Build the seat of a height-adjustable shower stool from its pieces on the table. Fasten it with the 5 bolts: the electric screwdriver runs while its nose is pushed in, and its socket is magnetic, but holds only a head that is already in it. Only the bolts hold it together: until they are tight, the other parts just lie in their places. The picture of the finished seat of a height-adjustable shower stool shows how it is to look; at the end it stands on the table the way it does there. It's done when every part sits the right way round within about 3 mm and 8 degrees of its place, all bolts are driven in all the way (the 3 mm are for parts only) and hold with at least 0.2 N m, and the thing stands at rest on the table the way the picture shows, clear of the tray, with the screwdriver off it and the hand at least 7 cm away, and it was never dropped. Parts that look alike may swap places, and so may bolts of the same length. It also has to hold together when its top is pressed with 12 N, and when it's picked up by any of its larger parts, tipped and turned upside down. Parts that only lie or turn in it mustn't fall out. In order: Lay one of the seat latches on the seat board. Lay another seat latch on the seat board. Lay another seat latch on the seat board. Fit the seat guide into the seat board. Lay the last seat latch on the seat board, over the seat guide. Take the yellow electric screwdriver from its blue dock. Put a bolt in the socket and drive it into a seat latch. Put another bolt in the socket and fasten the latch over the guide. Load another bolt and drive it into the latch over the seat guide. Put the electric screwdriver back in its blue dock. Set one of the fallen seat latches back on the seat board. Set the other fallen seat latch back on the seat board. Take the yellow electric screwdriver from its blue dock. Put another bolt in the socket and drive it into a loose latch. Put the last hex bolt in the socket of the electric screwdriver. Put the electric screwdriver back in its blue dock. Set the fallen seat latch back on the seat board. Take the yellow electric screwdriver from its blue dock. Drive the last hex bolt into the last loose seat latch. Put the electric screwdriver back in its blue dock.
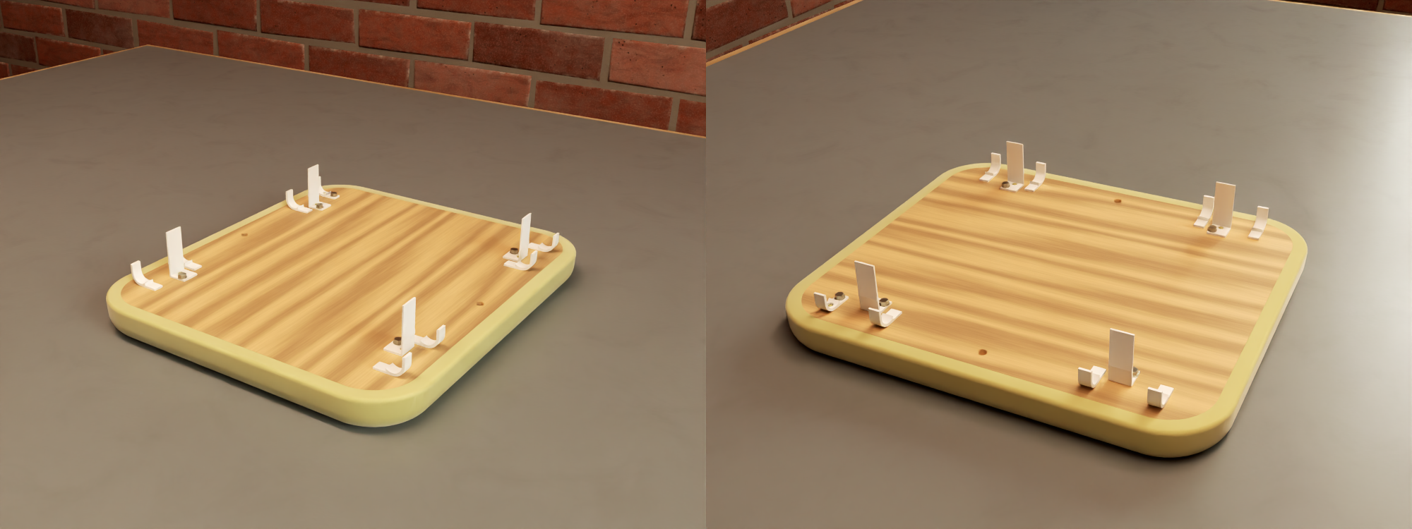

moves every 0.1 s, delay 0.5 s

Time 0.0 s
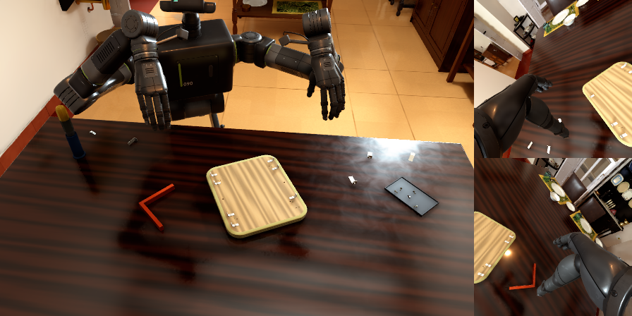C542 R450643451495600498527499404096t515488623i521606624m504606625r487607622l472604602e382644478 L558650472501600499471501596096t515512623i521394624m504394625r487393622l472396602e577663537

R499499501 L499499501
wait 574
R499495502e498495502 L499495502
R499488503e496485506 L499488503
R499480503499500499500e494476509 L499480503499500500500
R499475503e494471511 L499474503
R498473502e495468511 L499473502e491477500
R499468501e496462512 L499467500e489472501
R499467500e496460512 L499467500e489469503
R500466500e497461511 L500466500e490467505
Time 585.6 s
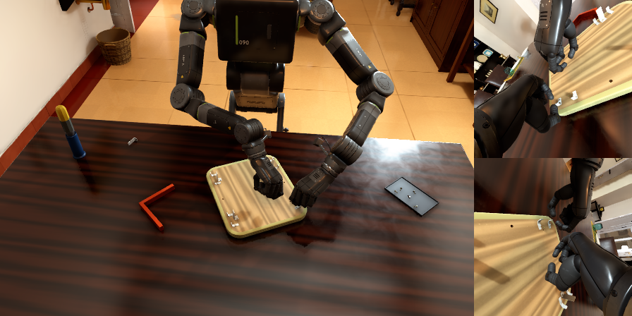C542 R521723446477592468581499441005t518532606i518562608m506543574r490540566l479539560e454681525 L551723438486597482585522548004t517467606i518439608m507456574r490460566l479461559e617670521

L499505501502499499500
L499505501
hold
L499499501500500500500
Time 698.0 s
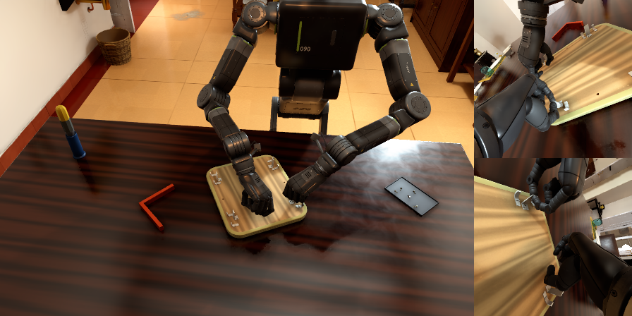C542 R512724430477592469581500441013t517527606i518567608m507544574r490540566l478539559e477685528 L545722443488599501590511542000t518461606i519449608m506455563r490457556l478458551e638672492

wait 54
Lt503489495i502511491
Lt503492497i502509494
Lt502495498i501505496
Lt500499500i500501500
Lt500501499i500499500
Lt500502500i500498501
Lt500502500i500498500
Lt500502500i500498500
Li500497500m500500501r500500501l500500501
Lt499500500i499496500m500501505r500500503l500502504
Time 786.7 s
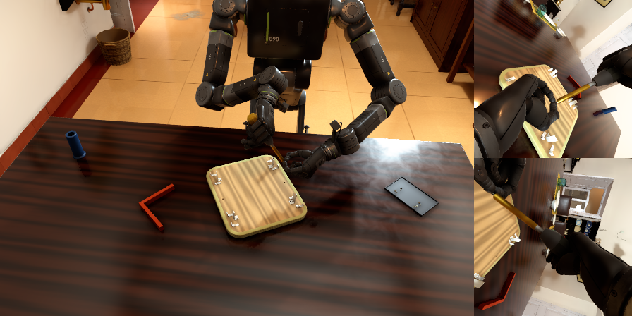C542 R506679459425551459545495411000t515557617i522549623m505541618r490539574l479537570e475688539 L537706468407524528523480595000t518461607i520449608m507455563r490457556l478459551e638685536

Lt500498499
Lm500500501r500500501
hold
hold
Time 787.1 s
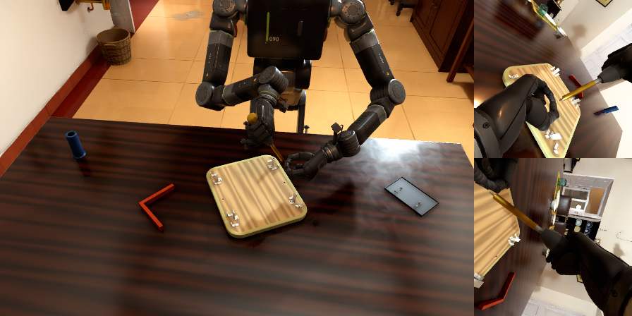C542 R505679459424551459545495411000t515557617i522549623m505541618r490539574l479537570e475688539 L539709468407524528523480595000t518460606i520450607m507456566r490458559l478460553e638687537

hold
hold
hold
hold
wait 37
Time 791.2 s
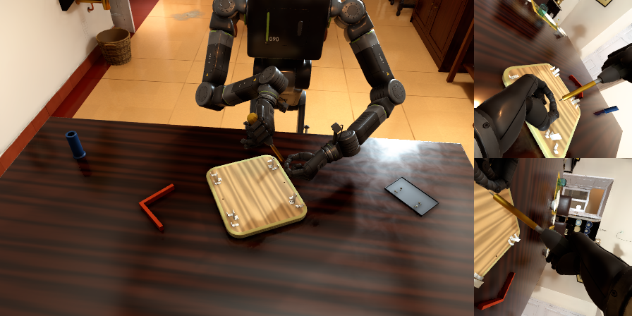C542 R505679459424551459545495411000t515557617i522549623m505541618r490539574l479537570e475688539 L539709468407524528523480595000t518460606i520450607m507456568r490458560l479460554e638686537

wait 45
R502498503499496501500
R505498506498492502500 L500499501500500499500
R507499509496488504500 L501500503498501496500
R508498510495485505500 L501500505495503492500
R509498510495484506500 L502501508493504488500
R509498509495485505500 L502501509492504486500e513480489
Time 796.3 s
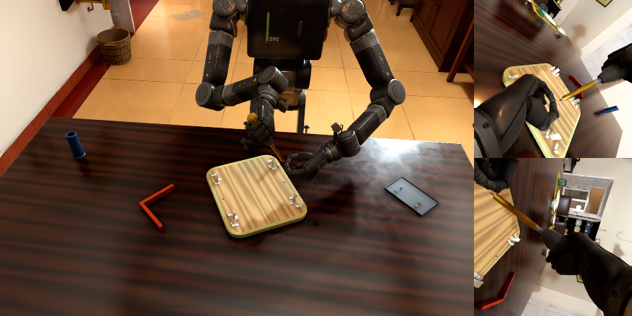C542 R505679459424551459545495411000t515557617i522549623m505541618r490539574l479537570e475688539 L539709468407524528523480595000t518460606i520450607m507456568r490458560l479460554e638686537

R509499509496485505500 L503502508491505485500
R508498509495484506500 L503502508491505484500
R508498509495484506500 L503503510491505484500
R508499509495484506500 L503502510491505485500
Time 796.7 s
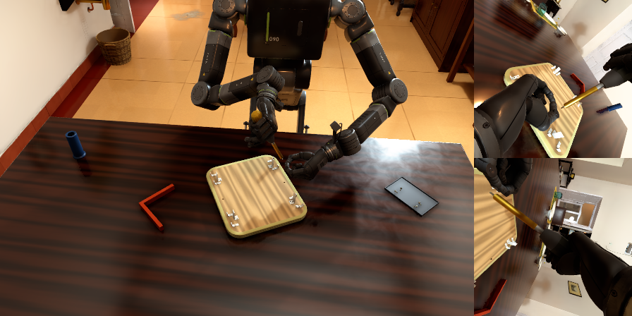C542 R509678461429544444559494420000t515557617i522549623m505541618r490539574l479537570e469689542 L539709469409530529524481595000t518460606i520450607m507456568r490458560l479460554e640684536

R508499510496484506500 L502501510491505485500
R508499510496485505500 L502502510491505485500
R508498509495484505500 L502502510491505484500
R508498509495484506500e476487505 L503504511491505484500
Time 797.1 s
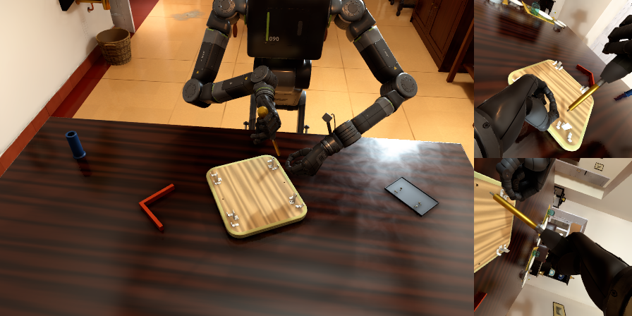C542 R513677463440533427577495436000t515557617i522549623m505541618r490539574l479537570e461689547 L541711472420552529527488596000t518460606i520450607m507456568r490458560l479460554e644677532

R507498509495484506500 L502503510491505484500
R507498508496485506500t507507496 L502503510491505485500
R508501507496485506500 L502503510491505485500
R507505506496486505500 L503504511491505484500
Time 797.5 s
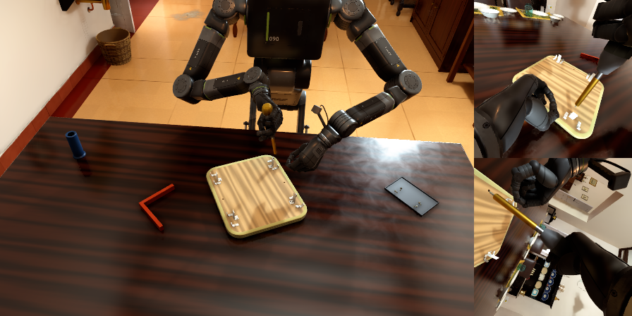C542 R517677466456522413589499455000t515557617i522549623m505541618r490539574l479537570e452687551 L543713475436572526532494595000t518460606i520450607m507456568r490458560l479460554e646673530

R504515505498490503500 L502504510491505484500e494497492
R501522503499495502500 L502504511491505485500
R501524501 L502504511491505485500
R501519500 L503504511491505484500
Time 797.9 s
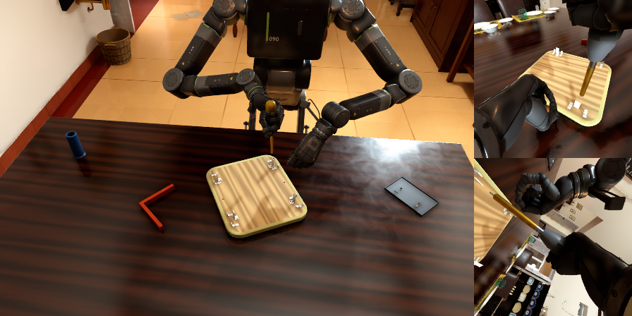C542 R521677469476512404597505476000t515557617i522549623m505541618r490539574l479537570e442682553 L544715479456588519537499593000t518460606i520450607m507456568r490458560l479460554e645672528

R501510501 L502505511491505484500
L502506511491504485500
L502505511491505485500
L502505511491505484500
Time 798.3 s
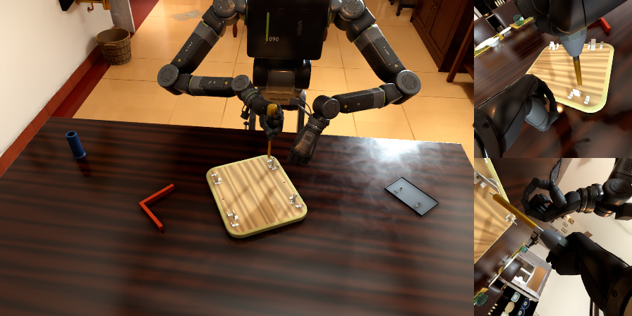C542 R524683471490506401599511490000t515557617i522549623m505541618r490539574l479537570e438681557 L546718483478597509544502590000t518460606i520450607m507456568r490458560l479460554e642672526

R500499501 L502505511491505485500
L502505510492504486500e486501493
R500499501501500500500 L502504507494503489500
L502502505495502492500
